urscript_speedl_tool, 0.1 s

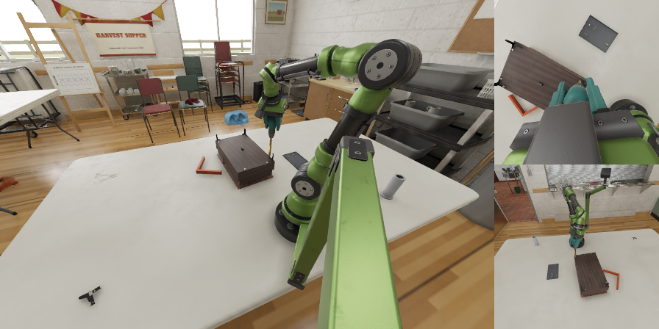R 109 298 669, 16 93 34, 91 0 -41, 39. Camera 561, 0 60 80, 100 0 0

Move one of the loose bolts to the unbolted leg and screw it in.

speedl(in_tool([-0.004, 0.000, 0.011, 0.00, 0.00, 0.00]), a=5)
rq_move(178)
